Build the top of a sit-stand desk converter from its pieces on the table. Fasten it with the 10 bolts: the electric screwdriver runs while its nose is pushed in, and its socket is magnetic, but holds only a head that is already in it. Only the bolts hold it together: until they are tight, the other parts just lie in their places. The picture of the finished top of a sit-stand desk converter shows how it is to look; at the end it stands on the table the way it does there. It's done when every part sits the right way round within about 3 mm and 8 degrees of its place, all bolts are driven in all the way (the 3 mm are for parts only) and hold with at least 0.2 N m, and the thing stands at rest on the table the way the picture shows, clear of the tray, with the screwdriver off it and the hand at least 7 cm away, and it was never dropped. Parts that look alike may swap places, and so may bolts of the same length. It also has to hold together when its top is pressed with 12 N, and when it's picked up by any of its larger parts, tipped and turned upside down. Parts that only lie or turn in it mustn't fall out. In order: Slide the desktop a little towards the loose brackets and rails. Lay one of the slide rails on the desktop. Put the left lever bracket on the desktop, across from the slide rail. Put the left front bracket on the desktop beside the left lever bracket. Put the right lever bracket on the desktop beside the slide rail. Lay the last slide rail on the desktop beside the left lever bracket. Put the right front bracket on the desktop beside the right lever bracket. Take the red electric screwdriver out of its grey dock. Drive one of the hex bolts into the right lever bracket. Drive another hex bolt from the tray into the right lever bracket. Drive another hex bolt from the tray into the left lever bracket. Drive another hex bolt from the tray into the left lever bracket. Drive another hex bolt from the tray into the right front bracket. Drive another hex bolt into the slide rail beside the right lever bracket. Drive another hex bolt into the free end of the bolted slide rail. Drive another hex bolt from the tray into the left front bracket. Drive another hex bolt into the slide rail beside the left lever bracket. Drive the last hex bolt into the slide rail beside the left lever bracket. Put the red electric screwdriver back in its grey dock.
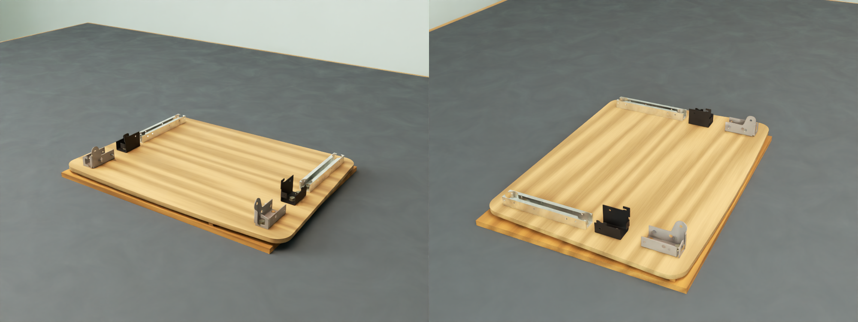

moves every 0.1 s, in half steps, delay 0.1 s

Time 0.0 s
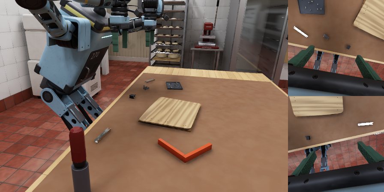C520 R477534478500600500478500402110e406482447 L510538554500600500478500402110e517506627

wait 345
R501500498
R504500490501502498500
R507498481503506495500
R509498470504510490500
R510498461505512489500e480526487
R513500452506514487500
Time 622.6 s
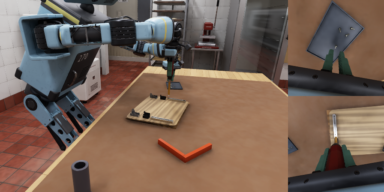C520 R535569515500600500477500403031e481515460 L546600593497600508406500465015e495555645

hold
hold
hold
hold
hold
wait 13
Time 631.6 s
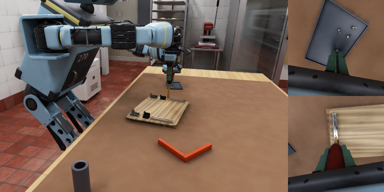C520 R535575516500600500477500403031e482519460 L547606594498600509403500476002e495557645

hold
hold
hold
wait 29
R500500500 L499496502
R500502500 L500490500
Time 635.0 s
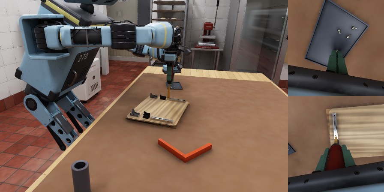C520 R535575516500600500477500403031e482519460 L547606594498600509403500476001e495557645

R500504500 L498476499
R500506500 L494464494498500499500
R500510500 L489460479495496497500
R500514500 L480462460491494495500
L469470439485492491500e500502500
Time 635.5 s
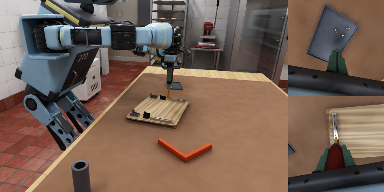C520 R535576516500600500477500403031e482519460 L545598591500600506403502474001e495555646

R500512500 L461480422481490489500
L454492414477488488500
L451498407475488487500
L450500406476488485500
L452498405475486487500
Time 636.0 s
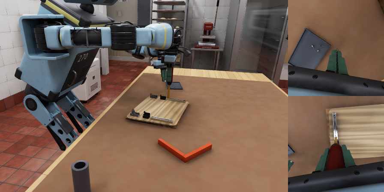C520 R535577516500600499477500403031e482520460 L533594568512598487407507464001e494560643

L450498406474486489500
L449494408475488487500
R500510500 L450492406474490489500
L450492406473490491500
L450492406471488489500e491536450
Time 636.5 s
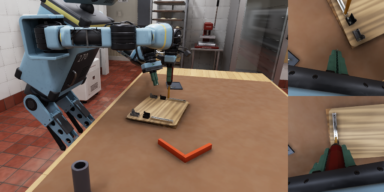C520 R535577516500600499477500403031e482520460 L517592540527589464414506450001e492573630

L449492410472488488500
R500510500 L450498413476490490500
L457504417476492493500
R500512500 L471516428481494493500
L486526442487494494500
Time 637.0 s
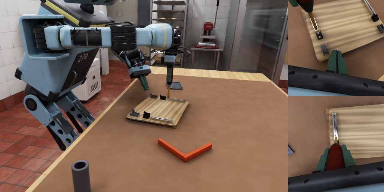C520 R535577516500600500477500403031e482520460 L505593517539577449419501441001e487583615

L500532458492496498500
L509536470
L511532481
R500512500 L509522489
L506514494
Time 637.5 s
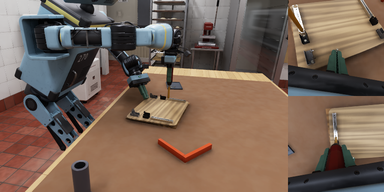C520 R535577516500600499477500403031e482520460 L507601509540574447420500440001e483586611

L505508496
L504504498
hold
hold
hold
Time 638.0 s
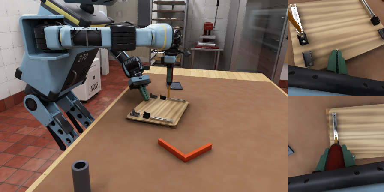C520 R535577516500600499477500403031e482520460 L507602508540574447420500440001e483587611

hold
hold
hold
hold
R500508500
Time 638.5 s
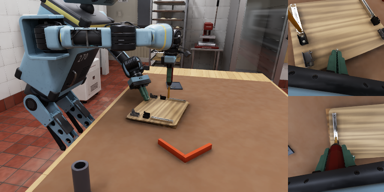C520 R535577516500600499477500403031e482520460 L507602508540574447420500440001e483587611

R500506500
R500502500
R500500500
R500498500
R500498500
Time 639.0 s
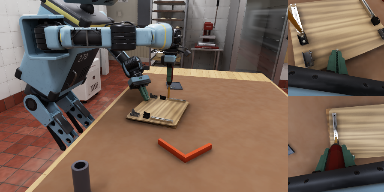C520 R535577516500600500477500403031e482520460 L507602508540574446420500440001e483587611

R500498500
hold
hold
hold
hold
hold
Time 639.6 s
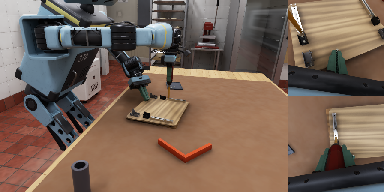C520 R535577516500600500477500403031e482520460 L507602508540574447420500440001e483587611

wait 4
R500496500
R500494500
R500486500
R500474500
R498462499
R496454500502498501500 L500500500
R492448502505494499500 L499496502
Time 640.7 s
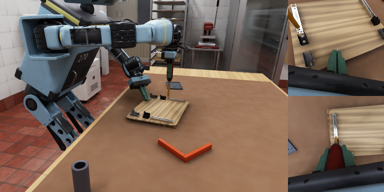C520 R534571516500600500477500403031e482517459 L507602508540574447420500440001e483587611

R486450503511488497500 L496486507
R477454503515482498500 L491474515
R470462503520476498500 L488462523500502500500e513486517
R465470504523474497500 L488458530500508500500
R465474504523472497500 L496460537498514499500
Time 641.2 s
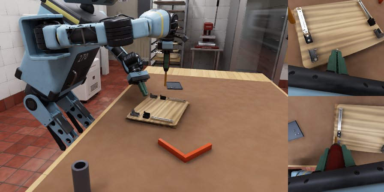C520 R529559517501599514494514401031e479514452 L505595513540574446419500441001e485585613

R465472504523472497500e479506457 L506468544498520499500
R462472505524472498500 L516476550498528499500
R462474505523474497500 L523482554498534499500
R466482505521476496500 L526486558497536501500
R473490507517480499500 L525488555497536501500
